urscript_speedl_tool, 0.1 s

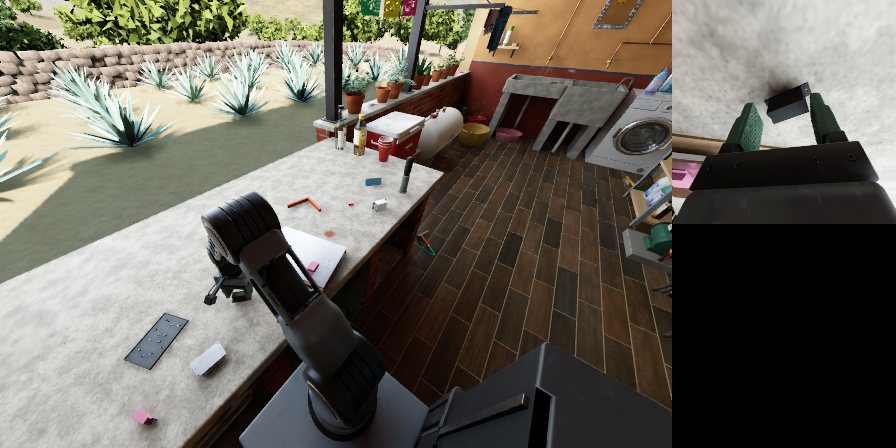R -331 687 413, -1 99 -11, -100 0 7, 59. Base. Head -50 42. Camera 733, 0 67 74, 100 0 0

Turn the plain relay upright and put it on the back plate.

speedl(in_tool([-0.004, 0.008, 0.049, 0.02, -0.19, -0.65]), a=5)
rq_move(94)
set_base([0.000, 0.000, 0.00])
set_head([0.00, 0.00])
